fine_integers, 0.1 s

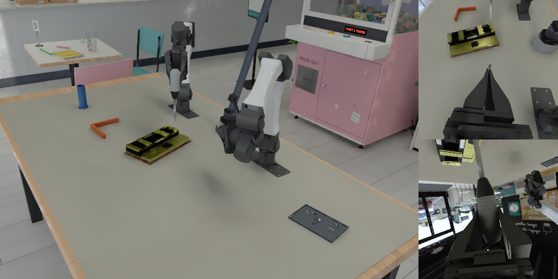R 240 -67 244, 56 70 -46, -78 62 -1, 37. L 235 220 154, 11 -85 -51, -97 2 -25, 2. Camera 965 1171 723, -52 -72 -45, -82 58 3
24003,-6723,24438,-9165,18773,5464,3717,23529,22007,15352,15127,-17856,11189,177

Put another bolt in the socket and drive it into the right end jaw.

24048,-3550,26503,-9156,17685,5843,2716,23556,21826,15341,15146,-17845,11142,14
